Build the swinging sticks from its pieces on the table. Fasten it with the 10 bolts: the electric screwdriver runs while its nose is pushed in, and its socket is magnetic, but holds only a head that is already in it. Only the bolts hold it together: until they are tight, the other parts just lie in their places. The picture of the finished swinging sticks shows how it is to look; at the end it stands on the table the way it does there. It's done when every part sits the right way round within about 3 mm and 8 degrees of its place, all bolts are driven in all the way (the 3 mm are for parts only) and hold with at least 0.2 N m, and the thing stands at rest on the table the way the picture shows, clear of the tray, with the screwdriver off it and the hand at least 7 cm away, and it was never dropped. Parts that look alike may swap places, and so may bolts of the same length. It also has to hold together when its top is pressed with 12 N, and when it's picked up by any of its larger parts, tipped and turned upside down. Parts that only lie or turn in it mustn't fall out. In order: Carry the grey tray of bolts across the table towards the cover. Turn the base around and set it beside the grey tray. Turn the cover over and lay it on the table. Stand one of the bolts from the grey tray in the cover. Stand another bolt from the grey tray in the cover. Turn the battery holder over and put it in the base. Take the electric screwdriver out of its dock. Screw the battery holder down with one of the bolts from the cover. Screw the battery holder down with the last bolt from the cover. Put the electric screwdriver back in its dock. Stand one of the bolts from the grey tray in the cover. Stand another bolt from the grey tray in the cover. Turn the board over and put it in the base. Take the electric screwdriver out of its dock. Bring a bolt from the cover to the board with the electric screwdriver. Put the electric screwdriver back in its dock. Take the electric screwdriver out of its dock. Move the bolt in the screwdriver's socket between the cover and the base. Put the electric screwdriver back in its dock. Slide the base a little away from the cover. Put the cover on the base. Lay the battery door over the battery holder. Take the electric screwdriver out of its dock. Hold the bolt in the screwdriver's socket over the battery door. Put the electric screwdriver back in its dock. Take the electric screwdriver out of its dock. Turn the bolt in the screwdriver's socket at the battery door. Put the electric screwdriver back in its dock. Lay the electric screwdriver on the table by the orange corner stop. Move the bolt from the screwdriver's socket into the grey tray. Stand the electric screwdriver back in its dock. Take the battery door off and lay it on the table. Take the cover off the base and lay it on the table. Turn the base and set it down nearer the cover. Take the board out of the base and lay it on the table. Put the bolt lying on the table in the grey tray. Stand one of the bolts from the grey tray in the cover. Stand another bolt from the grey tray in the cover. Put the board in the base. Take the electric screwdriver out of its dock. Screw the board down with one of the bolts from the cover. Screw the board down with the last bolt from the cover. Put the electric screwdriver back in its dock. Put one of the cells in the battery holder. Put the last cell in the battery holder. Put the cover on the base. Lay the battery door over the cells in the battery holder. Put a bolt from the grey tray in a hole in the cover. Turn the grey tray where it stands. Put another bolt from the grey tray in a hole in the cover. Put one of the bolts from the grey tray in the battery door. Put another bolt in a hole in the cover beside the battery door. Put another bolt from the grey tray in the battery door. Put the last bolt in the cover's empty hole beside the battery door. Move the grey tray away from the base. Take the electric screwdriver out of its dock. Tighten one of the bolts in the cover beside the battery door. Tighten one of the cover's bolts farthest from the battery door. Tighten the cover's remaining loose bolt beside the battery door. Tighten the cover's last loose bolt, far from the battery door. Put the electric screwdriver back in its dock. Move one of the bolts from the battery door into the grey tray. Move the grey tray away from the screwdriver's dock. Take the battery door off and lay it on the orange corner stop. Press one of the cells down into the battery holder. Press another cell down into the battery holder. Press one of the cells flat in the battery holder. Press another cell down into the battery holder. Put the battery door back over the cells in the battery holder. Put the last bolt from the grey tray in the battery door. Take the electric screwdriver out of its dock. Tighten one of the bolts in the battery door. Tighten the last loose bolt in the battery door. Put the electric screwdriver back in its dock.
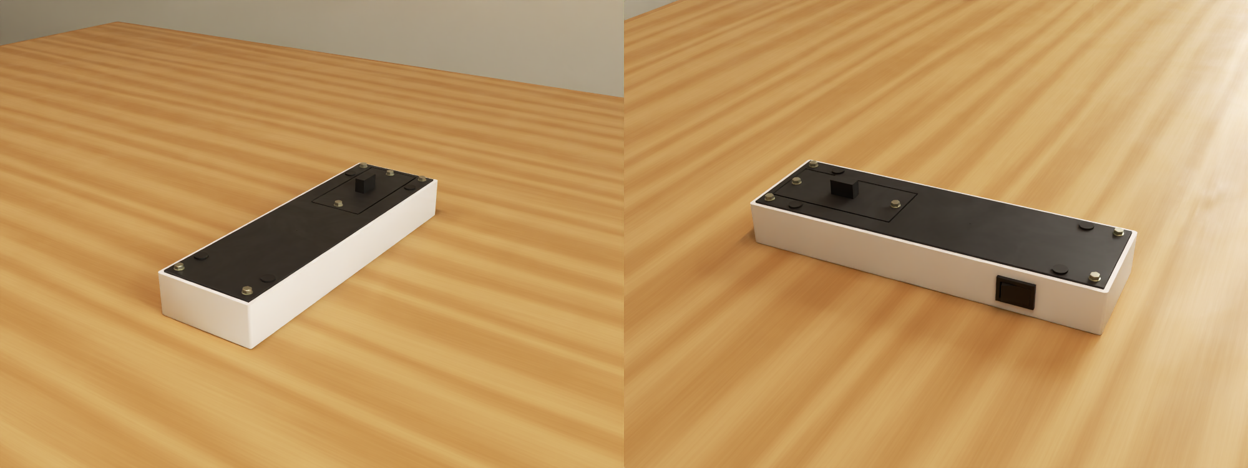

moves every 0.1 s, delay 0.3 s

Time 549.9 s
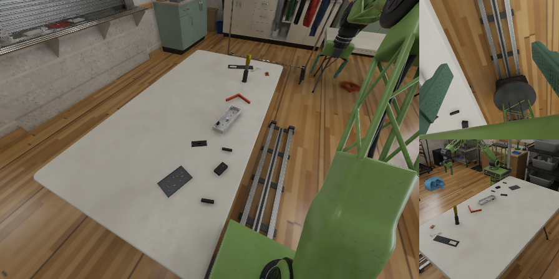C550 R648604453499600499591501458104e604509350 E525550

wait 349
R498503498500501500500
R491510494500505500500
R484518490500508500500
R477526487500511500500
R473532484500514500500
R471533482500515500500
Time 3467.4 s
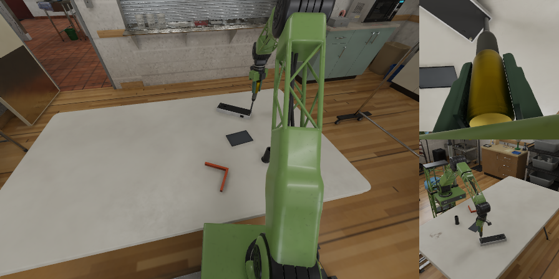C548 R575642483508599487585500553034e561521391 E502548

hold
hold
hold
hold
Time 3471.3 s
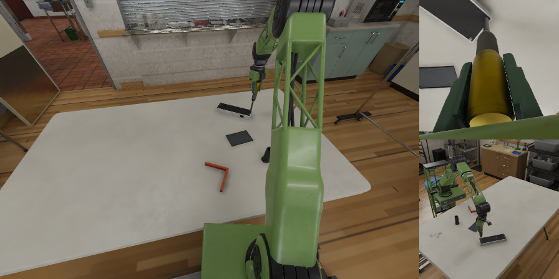C548 R575642483508599487585500553034e561521391 E502548

hold
hold
hold
hold
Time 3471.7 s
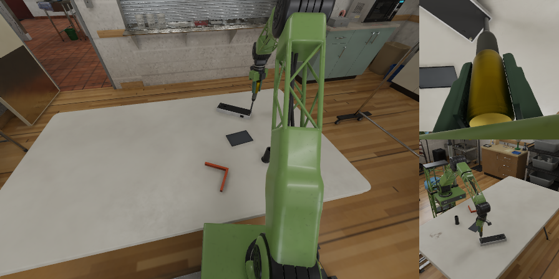C548 R575642483508599487585500553034e561521391 E502548

hold
hold
hold
hold
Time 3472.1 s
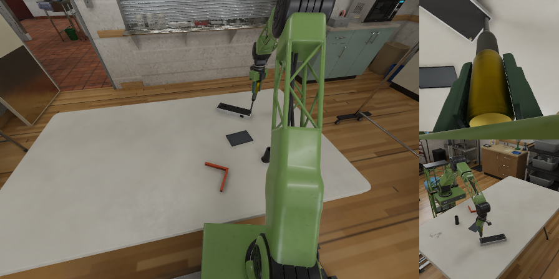C548 R575642483508599487585500553034e561521391 E502548

hold
hold
hold
hold
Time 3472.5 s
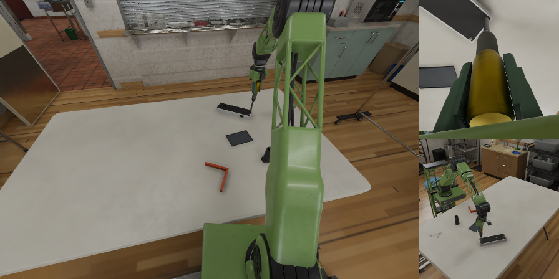C548 R575642483508599487585500553034e561521391 E502548

hold
hold
hold
hold
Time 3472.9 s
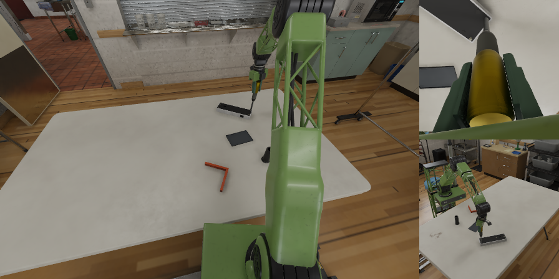C548 R575642483508599487585500553034e561521391 E502548

hold
hold
hold
hold
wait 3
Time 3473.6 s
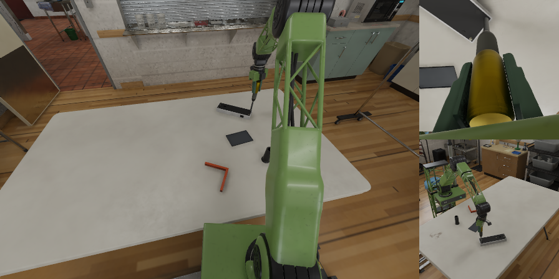C548 R575642483508599487585500553034e561521391 E502548

hold
hold
hold
hold
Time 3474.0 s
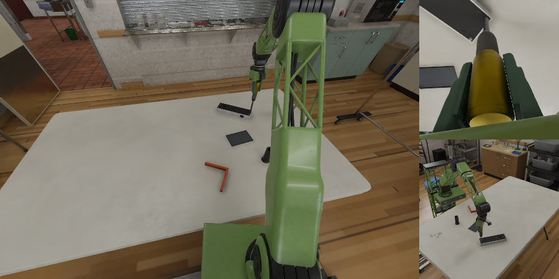C548 R575642483508599487585500553034e561521391 E502548

hold
hold
hold
hold
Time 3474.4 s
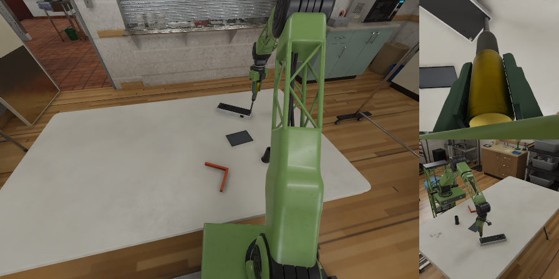C548 R575642483508599487585500553034e561521391 E502548

hold
hold
hold
hold
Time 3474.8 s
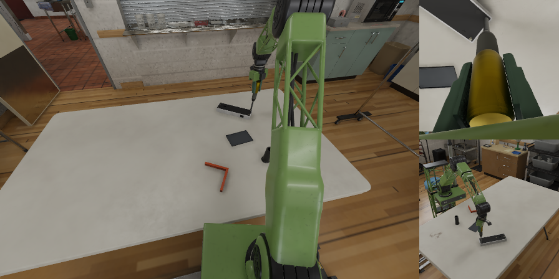C548 R575642483508599487585500553034e561521391 E502548

hold
hold
hold
hold
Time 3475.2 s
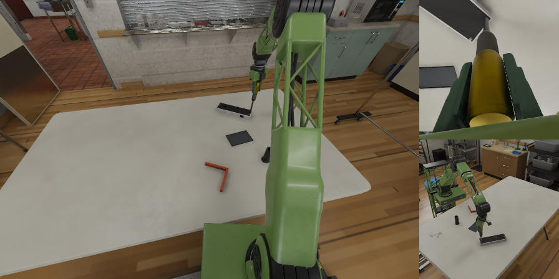C548 R575642483508599487585500553034e561521391 E502548

hold
hold
hold
hold
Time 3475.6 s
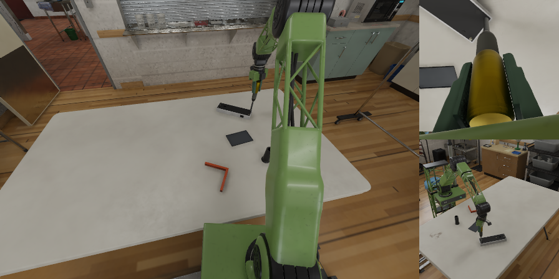C548 R575642483508599487585500553034e561521391 E502548

hold
hold
hold
hold
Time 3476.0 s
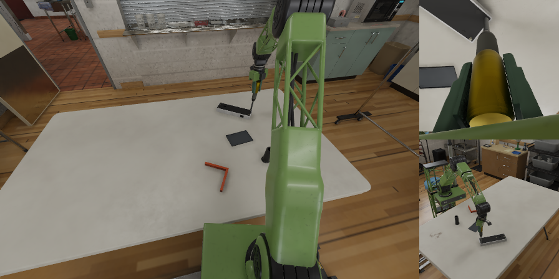C548 R575642483508599487585500553034e561521391 E502548

hold
hold
hold
hold
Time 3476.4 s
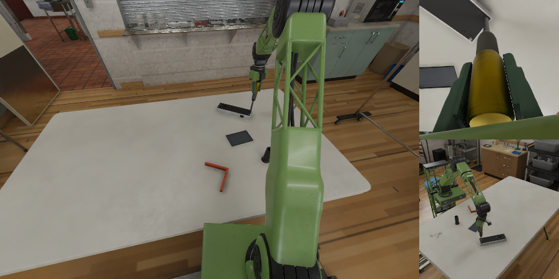C548 R575642483508599487585500553034e561521391 E502548

hold
hold
hold
hold
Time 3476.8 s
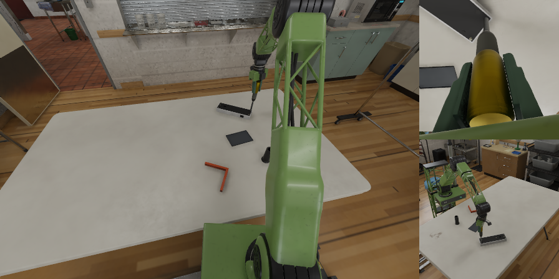C548 R575642483508599487585500553034e561521391 E502548

hold
hold
hold
hold
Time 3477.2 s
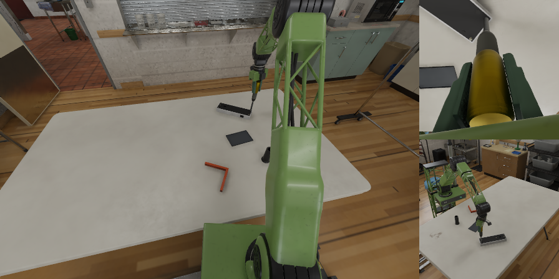C548 R575642483508599487585500553034e561521391 E502548

hold
hold
hold
hold
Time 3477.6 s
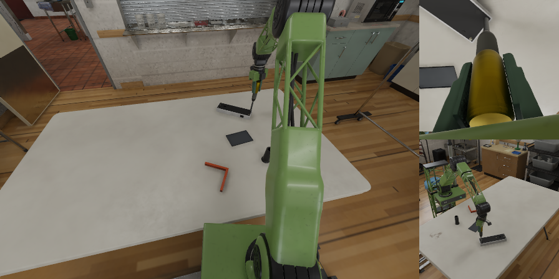C548 R575642483508599487585500553034e561521391 E502548

hold
hold
hold
hold
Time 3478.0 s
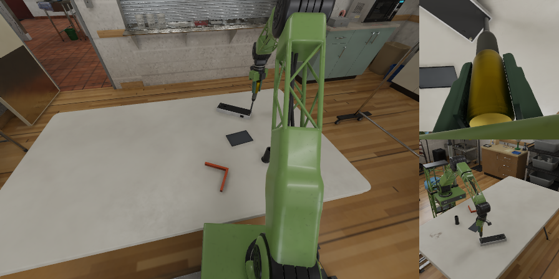C548 R575642483508599487585500553034e561521391 E502548

hold
hold
hold
hold
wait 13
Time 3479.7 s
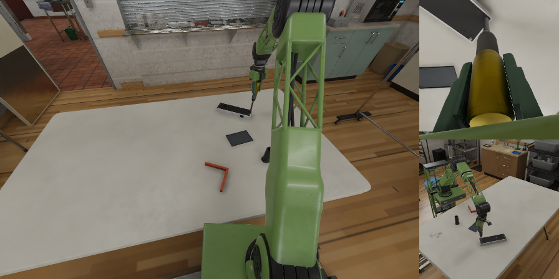C548 R575642483508599487585500553034e561521391 E502548

hold
hold
hold
hold
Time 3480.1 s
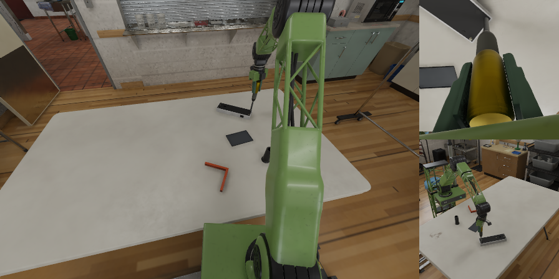C548 R575642483508599487585500553034e561521391 E502548

hold
hold
hold
hold
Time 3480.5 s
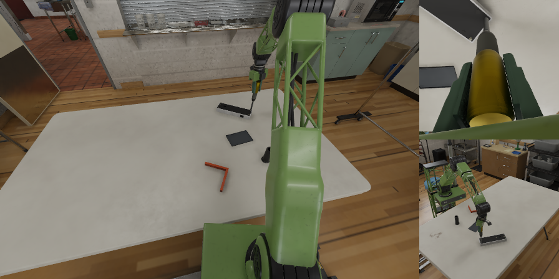C548 R575642483508599487585500553034e561521391 E502548

hold
hold
hold
hold
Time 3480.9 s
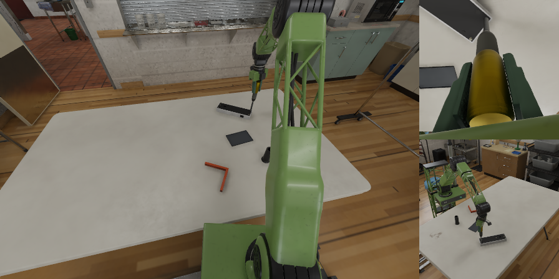C548 R575642483508599487585500553034e561521391 E502548

hold
hold
hold
hold
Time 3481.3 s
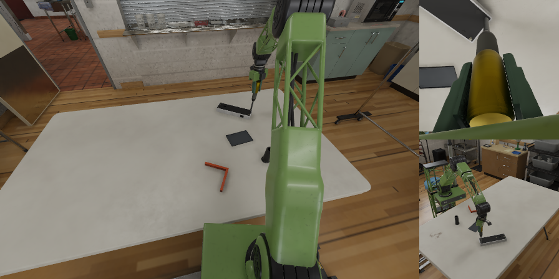C548 R575642483508599487585500553034e561521391 E502548

hold
hold
hold
hold
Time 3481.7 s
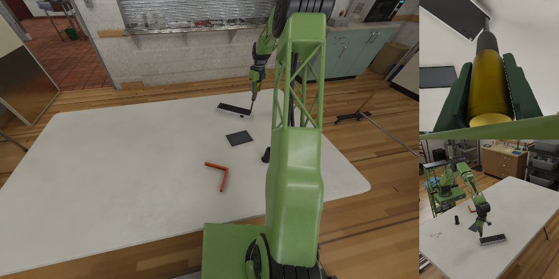C548 R575642483508599487585500553034e561521391 E502548

hold
hold
hold
R500499500500503500500
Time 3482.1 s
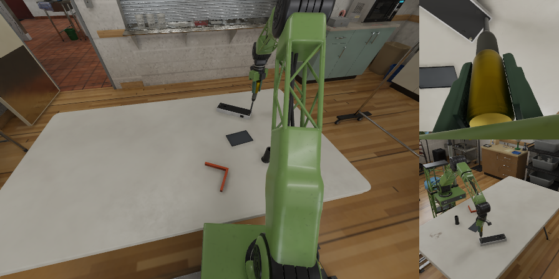C548 R575642483508599487585500553034e561521391 E502548

R500499500501508500500
R500499500501513500500
R499499500501518500500
R499500500500521500500
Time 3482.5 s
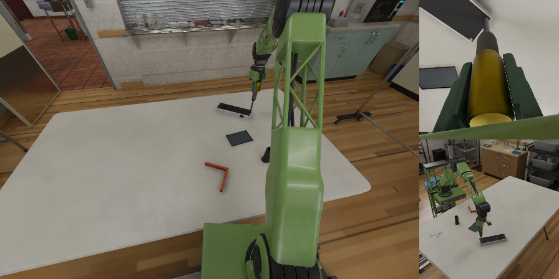C548 R575642483508599487586500550034e561521391 E502548

R499499500500522500500
R498498500501522501500
R498499500500522500500
R498499500500522500500
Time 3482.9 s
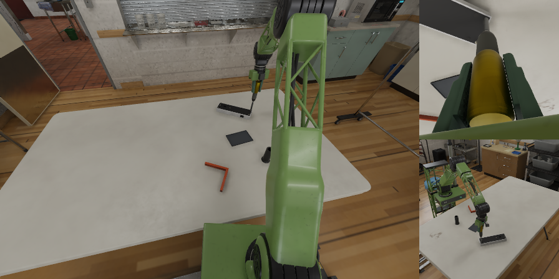C548 R574642483504599486597500524034e562521392 E502548

R499500500500520500500
R500498499500516501500
R499498499499512501500
R500499499499507500500
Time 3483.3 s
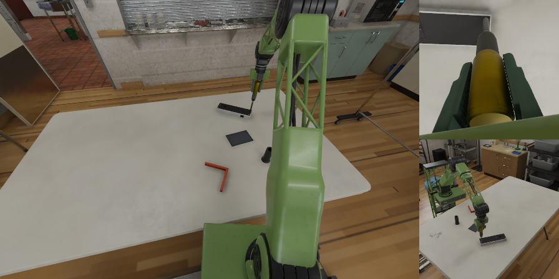C548 R573642483498599485599500490034e563521392 E502548

R500499499499503500500
hold
R500500500
hold
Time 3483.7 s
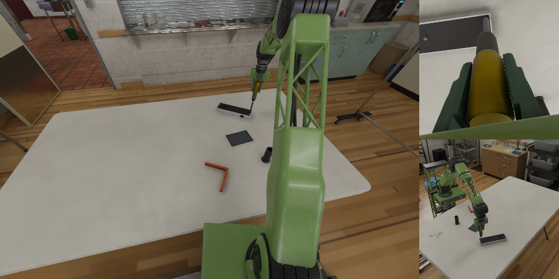C548 R573642483495599485597501474034e564521392 E502548

hold
hold
hold
hold
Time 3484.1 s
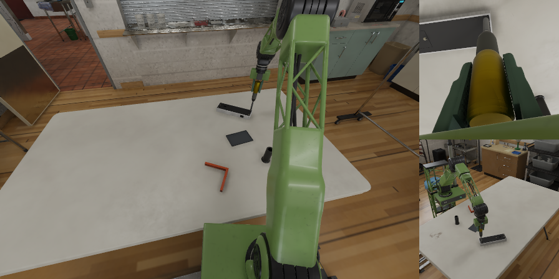C548 R573642483495599484597501474034e565522392 E502548

hold
hold
hold
hold
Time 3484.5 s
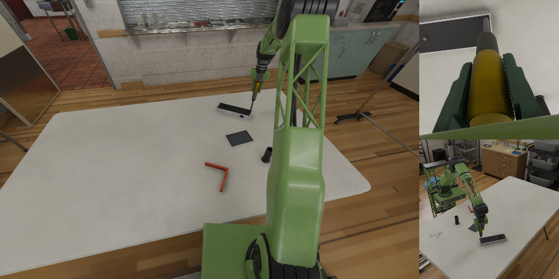C548 R573642483495599484597501474034e565522392 E502548

hold
hold
hold
hold
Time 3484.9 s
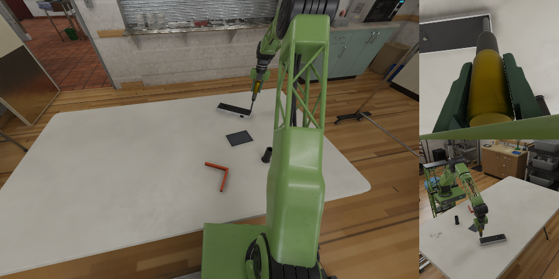C548 R573642483495599485597501474034e565522392 E502548

hold
hold
hold
hold
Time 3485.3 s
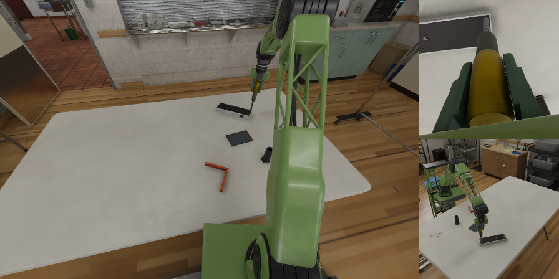C548 R573642483495599485597501474034e565522392 E502548

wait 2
R500500500
hold
R500501500
hold
R500502500
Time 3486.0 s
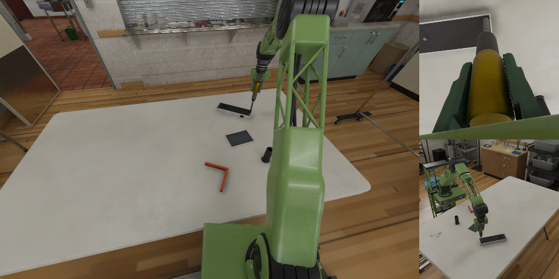C548 R573642483495599485597501474034e565522392 E502548

R500503500
R500504501
R500504501
hold
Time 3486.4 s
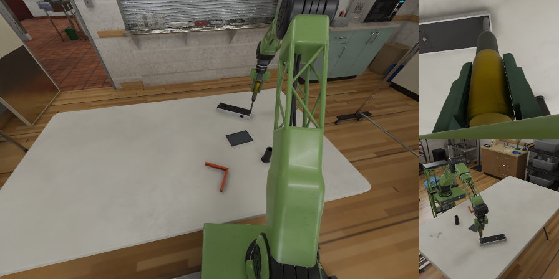C548 R573642483495599485597501474034e565522392 E502548

R500503500
hold
hold
hold
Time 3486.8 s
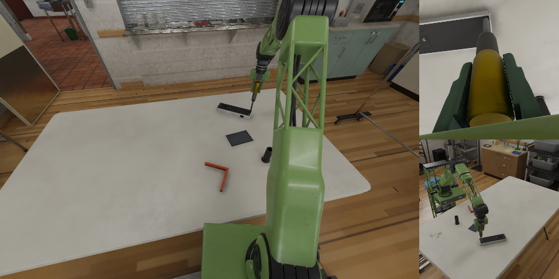C548 R573643483495599484597501474034e565522393 E502548

hold
hold
R499503500
R499504500
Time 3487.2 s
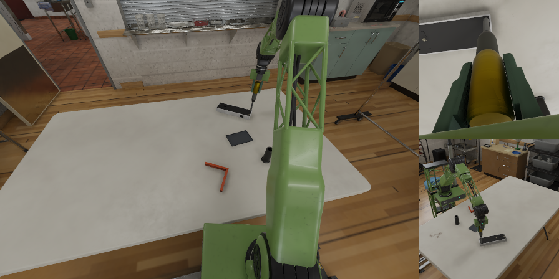C548 R573643483495599484597501474034e565522393 E502548

hold
R500504500
hold
R500504500
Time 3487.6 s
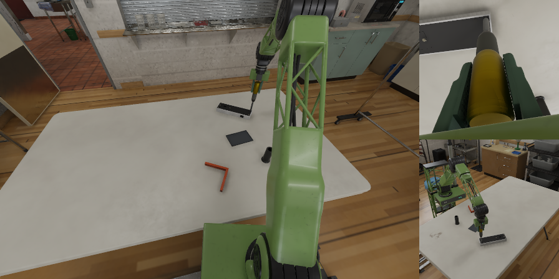C548 R573643483496599484597500474034e564522393 E502548

R500504500
R500504500
hold
R500504500
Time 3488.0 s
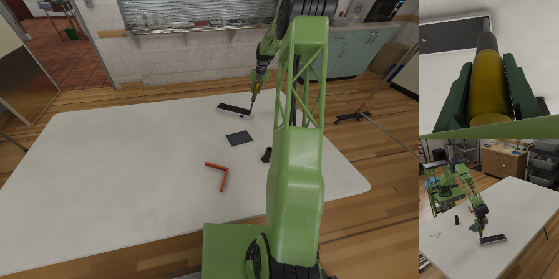C548 R573643483495599484597500474034e565522393 E502548

hold
hold
hold
hold
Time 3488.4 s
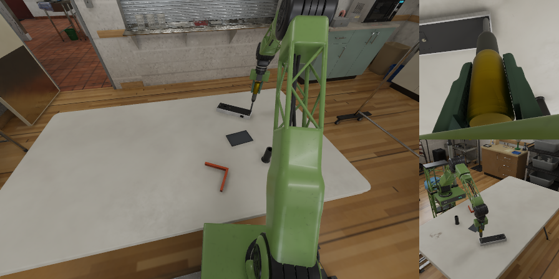C548 R573643483495599484597501474034e565522393 E502548

hold
hold
hold
hold
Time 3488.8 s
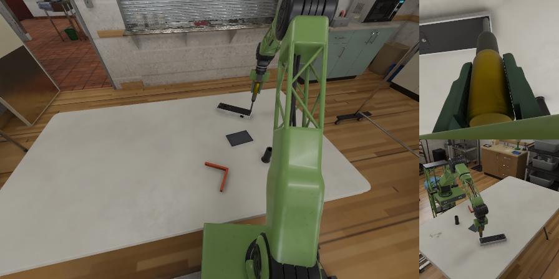C548 R573643483495599484597501474034e565522393 E502548

R500504500
hold
R500504500
hold
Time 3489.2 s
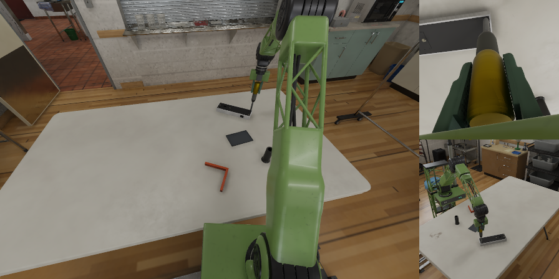C548 R573643483495599484597501474034e565523393 E502548

hold
hold
hold
hold
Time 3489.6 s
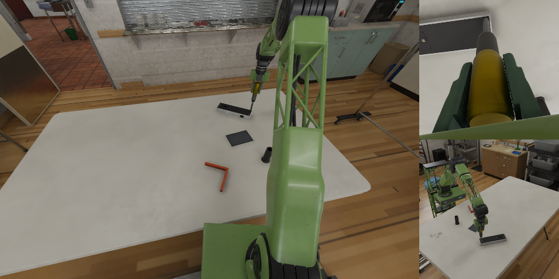C548 R573644483495599484597501474034e565523393 E502548

hold
hold
hold
hold
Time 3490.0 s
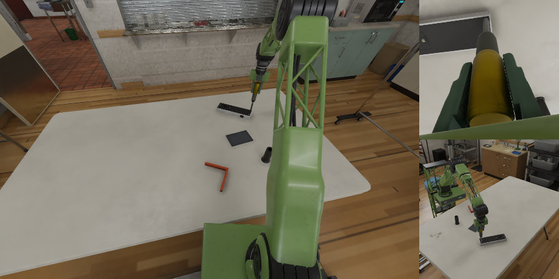C548 R573644483495599484597501474034e565523393 E502548

hold
R500504500
hold
R500504500
